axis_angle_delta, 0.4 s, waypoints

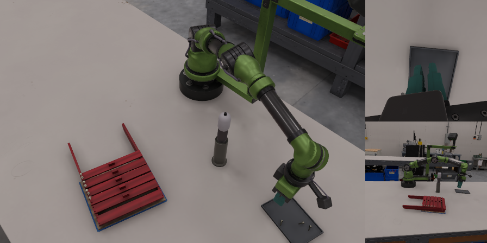R 206 524 61, -1 -13 -99, -100 -7 2, 11. Camera 744 731 910, -45 -51 -73, -75 67 0

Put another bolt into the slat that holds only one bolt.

position: -0.7 0.8 -1.8; rotation: -0.02 -0.14 -0.99 3.5
